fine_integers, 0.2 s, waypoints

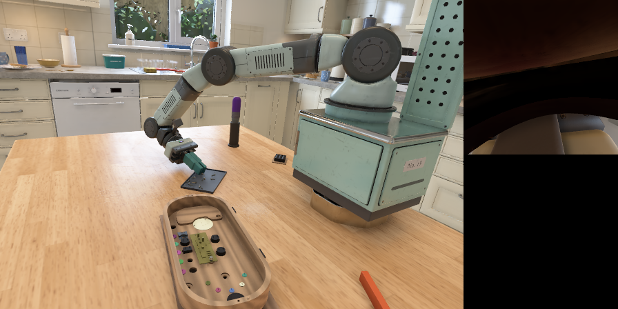R 282 -325 21, -34 85 -39, -93 -38 0, 5. Camera 606 414 370, -47 -81 -35, -87 48 7
28194,-32508,2058,-18273,12299,12089,471

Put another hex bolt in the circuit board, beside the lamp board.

28128,-32433,2658,-18273,12300,12088,476
